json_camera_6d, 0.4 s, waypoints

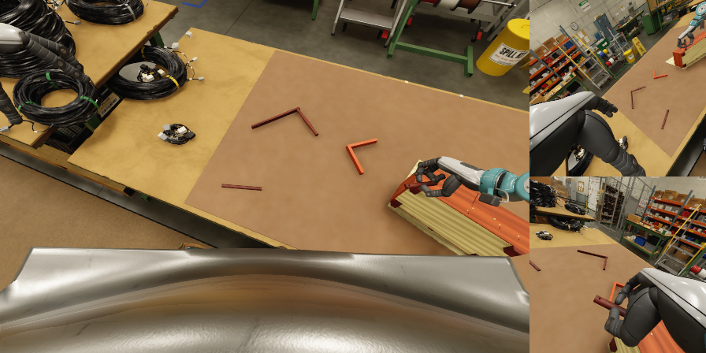R 410 22 615, -39 46 80, -11 -88 46, 2, tips 19 33 107, 19 57 108, 6 45 63. L -353 -134 377, 12 53 84, -60 71 -37, 96, tips 15 12 123, 21 -106 124, 4 -106 125. Base. Camera 1541, 0 -46 -89
{"right": {"position": [0.410, 0.022, 0.615], "rotation": [-0.913, -0.095, -0.398, -0.108, -0.883, 0.458], "gripper": 0.002, "thumb": [0.019, 0.033, 0.107], "index": [0.019, 0.057, 0.108], "middle": [0.006, 0.045, 0.063]}, "left": {"position": [-0.353, -0.134, 0.377], "rotation": [0.795, 0.457, -0.400, -0.596, 0.713, -0.369], "gripper": 0.096, "thumb": [0.015, 0.012, 0.123], "index": [0.021, -0.106, 0.124], "middle": [0.004, -0.106, 0.125]}, "base": [0.000, 0.000, 0.000]}

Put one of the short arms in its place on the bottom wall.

{"right": {"position": [0.508, 0.022, 0.624], "rotation": [-0.918, -0.113, -0.381, -0.082, -0.885, 0.458], "gripper": 0.000, "thumb": [0.018, 0.038, 0.104], "index": [0.020, 0.052, 0.106], "middle": [0.006, 0.044, 0.063]}, "left": {"position": [-0.353, -0.134, 0.377], "rotation": [0.795, 0.458, -0.398, -0.596, 0.713, -0.369], "gripper": 0.096, "thumb": [0.015, 0.012, 0.123], "index": [0.021, -0.106, 0.124], "middle": [0.004, -0.106, 0.125]}, "base": [0.000, 0.000, 0.000]}
